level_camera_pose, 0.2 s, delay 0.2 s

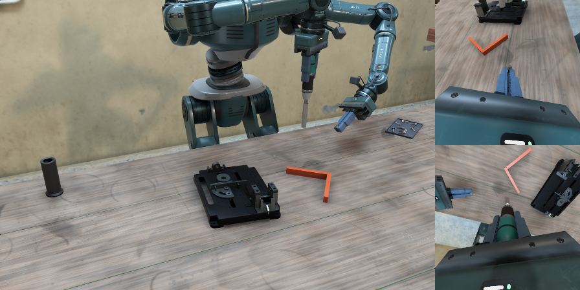R 256 361 1135, 0 100 0, -61 0 -79, 30. L 394 563 1225, -66 56 -50, -38 33 86, 4. Base. Camera 655, 0 45 89, 100 0 0
R564590534500600500439500421030 L598641556434556450462533586004 B500500500

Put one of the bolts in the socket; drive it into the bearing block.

R564590534500600500439500421000 L578638543425531442443513581000
